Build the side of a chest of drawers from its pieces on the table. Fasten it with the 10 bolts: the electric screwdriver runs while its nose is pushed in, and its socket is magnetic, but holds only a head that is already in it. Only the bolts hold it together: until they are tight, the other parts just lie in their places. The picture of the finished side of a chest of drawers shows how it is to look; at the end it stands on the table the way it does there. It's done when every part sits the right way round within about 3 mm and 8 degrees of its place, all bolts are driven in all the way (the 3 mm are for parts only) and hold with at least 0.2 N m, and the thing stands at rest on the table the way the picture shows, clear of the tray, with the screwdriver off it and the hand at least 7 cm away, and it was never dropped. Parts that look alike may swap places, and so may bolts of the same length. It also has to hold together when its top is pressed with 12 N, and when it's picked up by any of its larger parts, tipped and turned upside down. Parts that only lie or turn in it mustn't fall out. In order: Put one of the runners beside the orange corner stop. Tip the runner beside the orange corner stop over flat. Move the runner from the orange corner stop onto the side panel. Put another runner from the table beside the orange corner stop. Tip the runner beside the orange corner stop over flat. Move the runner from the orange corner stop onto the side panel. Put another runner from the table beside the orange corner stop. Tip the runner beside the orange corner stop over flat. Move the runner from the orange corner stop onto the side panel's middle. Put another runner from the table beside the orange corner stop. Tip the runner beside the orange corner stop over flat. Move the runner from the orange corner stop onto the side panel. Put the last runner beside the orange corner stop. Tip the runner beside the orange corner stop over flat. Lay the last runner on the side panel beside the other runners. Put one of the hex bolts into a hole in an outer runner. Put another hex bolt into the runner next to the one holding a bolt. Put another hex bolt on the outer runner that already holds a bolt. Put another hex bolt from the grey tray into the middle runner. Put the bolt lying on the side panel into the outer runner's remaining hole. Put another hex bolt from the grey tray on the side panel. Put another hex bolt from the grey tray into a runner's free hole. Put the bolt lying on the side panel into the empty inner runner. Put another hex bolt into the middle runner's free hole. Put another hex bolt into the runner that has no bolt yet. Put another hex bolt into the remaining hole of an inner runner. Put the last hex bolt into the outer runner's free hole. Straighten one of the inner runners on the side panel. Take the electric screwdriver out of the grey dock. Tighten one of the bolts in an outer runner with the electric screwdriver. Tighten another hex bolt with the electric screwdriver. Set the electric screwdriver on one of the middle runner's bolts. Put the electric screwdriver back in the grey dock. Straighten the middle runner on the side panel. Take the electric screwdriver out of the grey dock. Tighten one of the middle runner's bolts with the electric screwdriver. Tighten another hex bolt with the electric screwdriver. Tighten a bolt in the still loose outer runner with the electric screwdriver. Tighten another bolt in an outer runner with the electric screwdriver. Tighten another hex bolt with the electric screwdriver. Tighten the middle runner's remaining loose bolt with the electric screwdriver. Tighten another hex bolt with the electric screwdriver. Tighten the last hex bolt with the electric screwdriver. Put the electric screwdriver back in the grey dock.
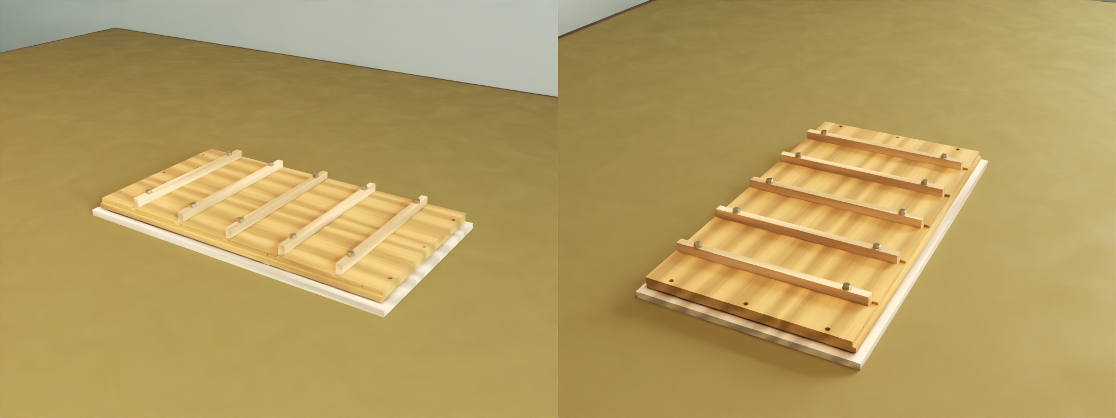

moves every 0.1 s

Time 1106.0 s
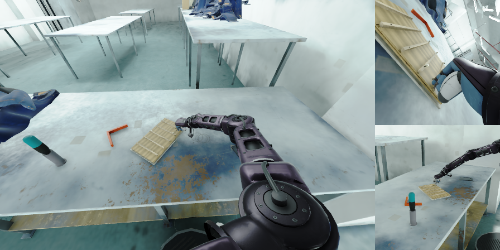C545 R486653392485595527411475539000t518537568i515541605m505536563r491534556l481533550e547583326 E466544

R500501499
hold
R499500499
R500500500
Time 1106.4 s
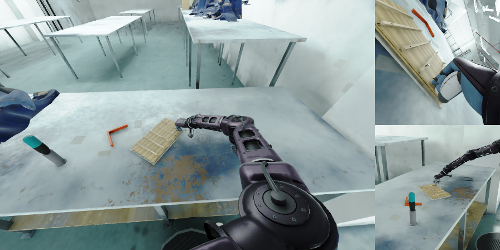C545 R486654392485595527411475539000t518537568i515541605m505536563r491534556l481533550e547584325 E466544

R500501500
R500501499
R499502498
R500499499
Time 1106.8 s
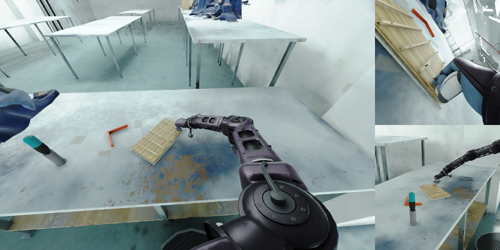C545 R486654392485595527411475539000t518537568i515541605m505536563r491534556l481533550e546585326 E466544

hold
hold
hold
hold
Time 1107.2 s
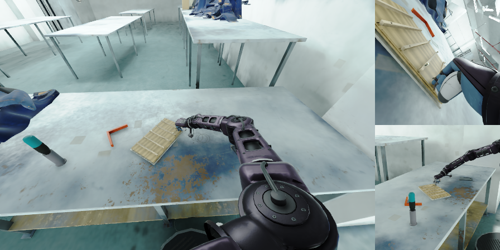C545 R487654392485595527411475539000t518537568i515541605m505536563r491534556l481533550e547584326 E466544

hold
hold
hold
R499499498
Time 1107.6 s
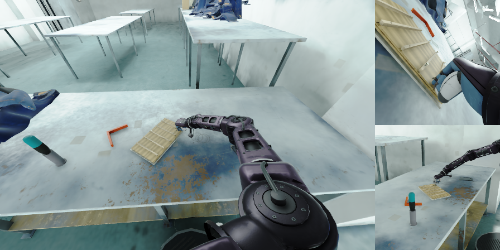C545 R487654392485595527411475539000t518537568i515541605m505536563r491534556l481533550e547584325 E466544

R498498498
R497498500
R496499501
R496499501
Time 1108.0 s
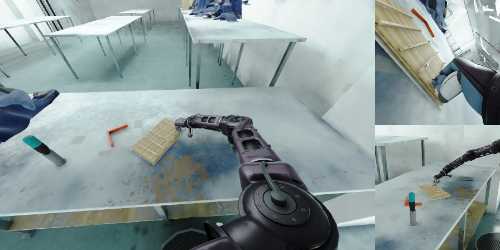C545 R485653393485595527411475539000t518537568i515541605m505536563r491534556l481533550e546584326 E466544

R496499500
R496499499
R496499499
R496499499
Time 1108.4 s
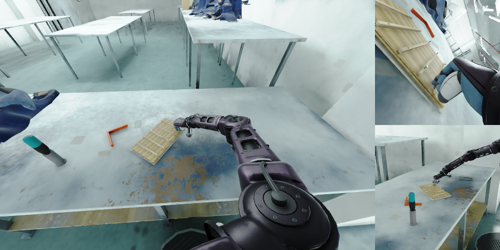C545 R484653393485595527411475539000t518537568i515541605m505536563r491534556l481533550e544585326 E466544

R496499499
R496499498
R496499498
R496499498
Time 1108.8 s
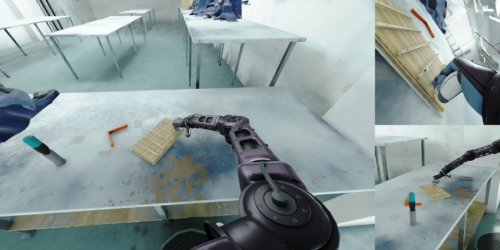C545 R482653393485595527411475539000t518537568i515541605m505536563r491534556l481533550e543584326 E466544

R496499499
R496499500
R496499499
R496499499
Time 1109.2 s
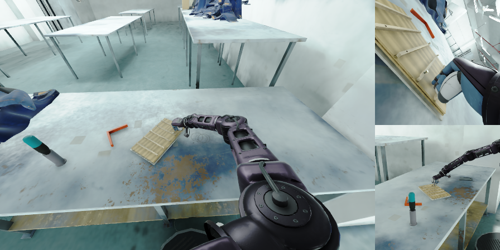C545 R481653393485595527411475539000t518537568i515541605m505536563r491534556l481533550e542585326 E466544

R497499500
R497499500
R496499500
R496499501
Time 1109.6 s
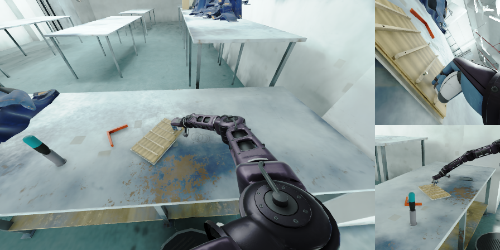C545 R480653393485595527411475539000t518537568i515540605m505536563r491534556l481533550e540585326 E466544

R496499501
R497498501
R498494500
R499490499
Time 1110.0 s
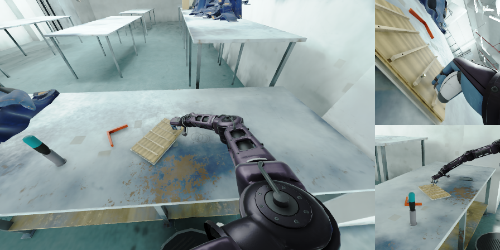C545 R479653394485595527411475539000t518537568i515540605m505536563r491534556l481533550e539585327 E466544

R500483499
R500477500
R499473499
R499474498
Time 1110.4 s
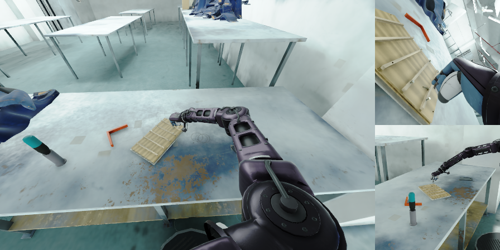C545 R478644394485595527411475539000t518537568i515540605m505536563r491534556l481533550e542577329 E466544

R499481498
hold
R500497499
R500499499
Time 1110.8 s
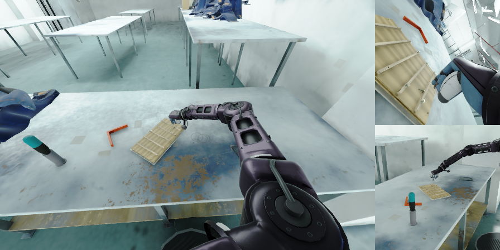C545 R478640394485595527411475539000t518537568i515540605m505536563r491534556l481533550e544572330 E466544

hold
hold
hold
hold
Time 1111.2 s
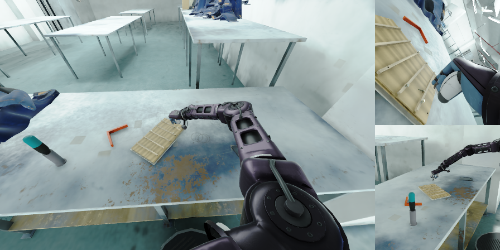C545 R478640394485595527411475539000t518537568i515540605m505536563r491534556l481533550e543572330 E466544

hold
hold
hold
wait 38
R501500498
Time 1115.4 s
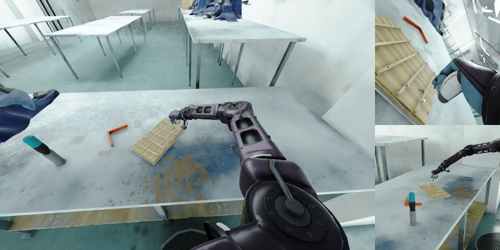C545 R478640394485595527411475539000t518537568i515540605m505536563r491534556l481533550e543572330 E466544

R503504498
R504508498
R503509499
R501509498
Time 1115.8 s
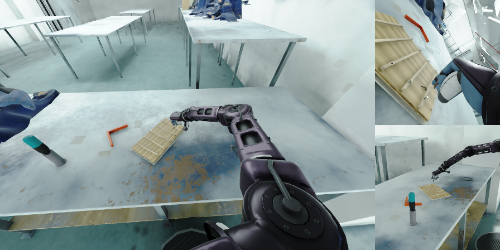C545 R480642394485595527411475539000t518537568i515540605m505536563r491534556l481533550e544575329 E466544

R501508498
R500506498
R500503498
hold
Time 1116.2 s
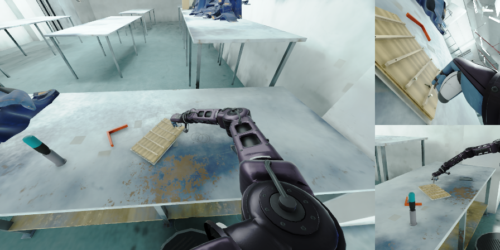C545 R480646394485595527411475539000t518537568i515540605m505536563r491534556l481533550e543578328 E466544

hold
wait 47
R500503498
R500507498
R500510498
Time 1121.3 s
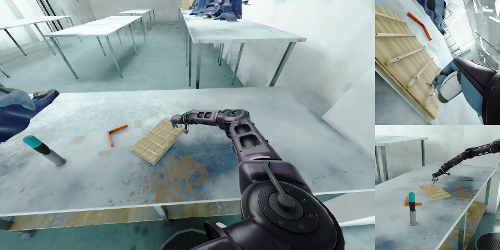C545 R480647394485595527411475539000t518537568i515540605m505536563r491534556l481533550e543579328 E466544

R500511499
R501510499
R501508499
R501504499500500500500
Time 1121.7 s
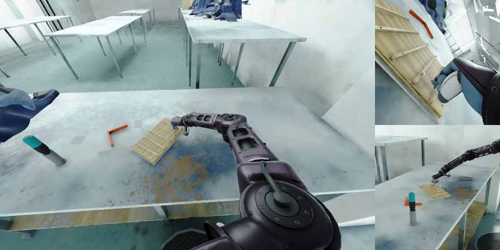C545 R480652394485595527411475539000t518537568i515540605m505536563r491534556l481533550e541583327 E466544

R500501499
hold
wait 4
R500500499
R499501498
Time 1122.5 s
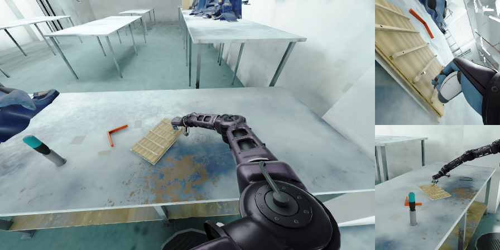C545 R480652394485595527411475539000t518537568i515540605m505536563r491534556l481533550e541584327 E466544

R499501498
hold
R500500499
hold
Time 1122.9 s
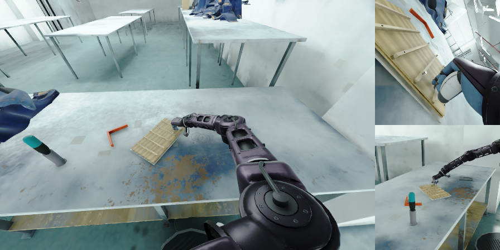C545 R480653394485595527411475539000t518537568i515540605m505536563r491534556l481533550e541585326 E466544

R499500499
R499500498
R500501498
hold
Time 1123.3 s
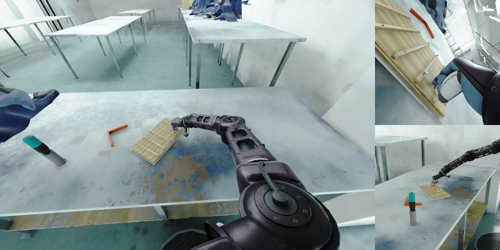C545 R480654394485595527411475539000t518537568i515541605m505536563r491534556l481533550e540585326 E466544

R500501499
R500499499
hold
hold
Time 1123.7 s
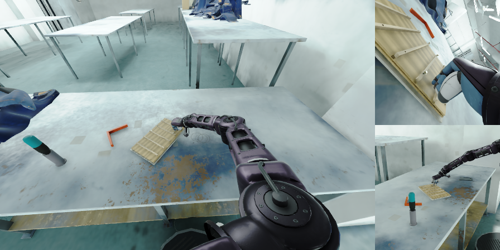C545 R480654394485595527411475539000t518537568i515541605m505536563r491534556l481533550e540585326 E466544

hold
hold
hold
hold
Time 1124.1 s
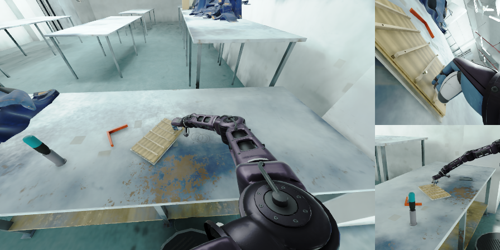C545 R480654394485595527411475539000t518537568i515541605m505536563r491534556l481533550e540585326 E466544

R499499499
R498499499
R497499500
R497498500
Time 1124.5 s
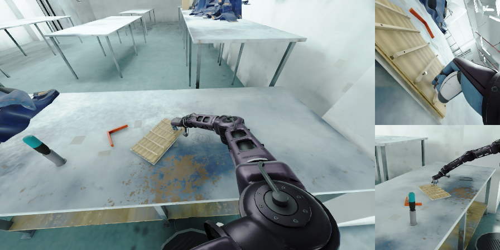C545 R480653394485595527411475539000t518537568i515541605m505536563r491534556l481533550e540585326 E466544

R497498501
R497499501
R497500500
R497500500
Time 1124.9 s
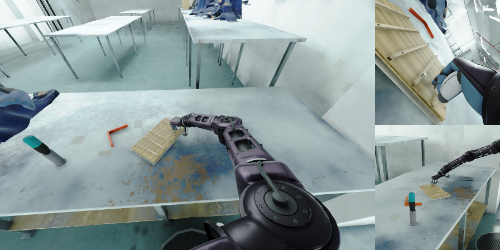C545 R479653395485595527411475539000t518537568i515541605m505536563r491534556l481533550e538585326 E466544

R497499500
R497499500
R497499500
R497499501
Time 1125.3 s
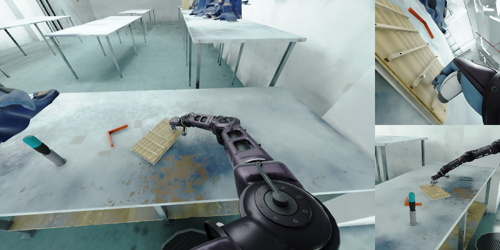C545 R477653395485595527411475539000t518537568i515540605m505536563r491534556l481533550e536586326 E466544

R497499501
R496500500
R496500500
R496500501
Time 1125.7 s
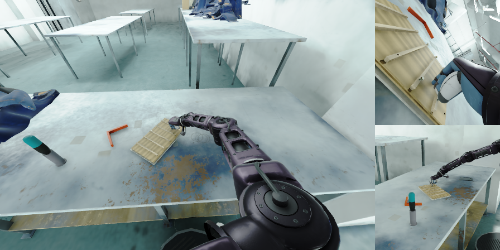C545 R476654396485595527411475539000t518537568i515540605m505536563r491534556l481533550e534586326 E466544

R497499501
R496499500
R497499500
R497498500
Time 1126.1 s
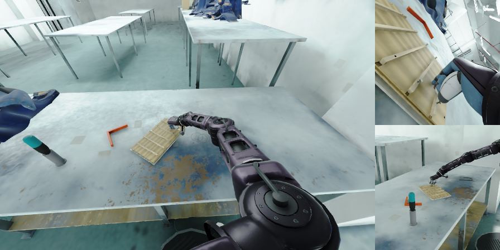C545 R475654397485595527411475539000t518537568i515540605m505536563r491534556l481533550e532587326 E466544

R498496500
R499491499
R500486499
R500479499
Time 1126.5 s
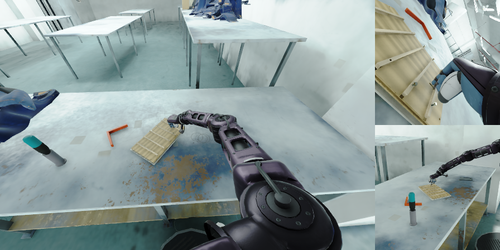C545 R475651397485595527411475539000t518537568i515540605m505536563r491534556l481533550e533584327 E466544

R499475498
R500473498
R500477498
R500487499
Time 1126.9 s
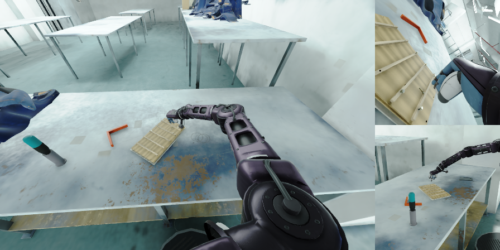C545 R474640397485595527411475539000t518537568i515540605m505536563r491534556l481533550e538575330 E466544

R500495499
hold
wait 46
Rt500500507i499507502
Rt498493525i497523504
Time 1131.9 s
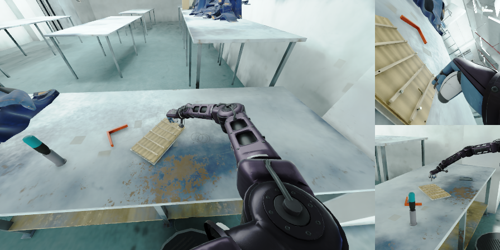C545 R474640397485595527411475539000t518537568i515541605m505536563r491534556l481533550e538574330 E466544

Rt497472535i498538501
Rt496457527i499539497l501500500
Rt497462511i500528495
Rt498477500i500515496
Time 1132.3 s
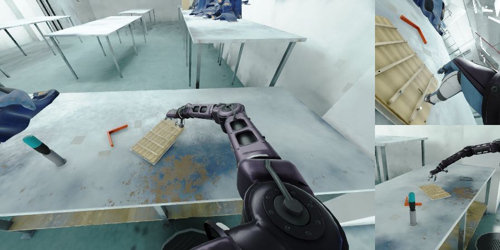C545 R474640397485595527411475539047t513499605i513582606m505536563r491534556l482533550e538574330 E466544

hold
Rt500496499
hold
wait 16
B501501505
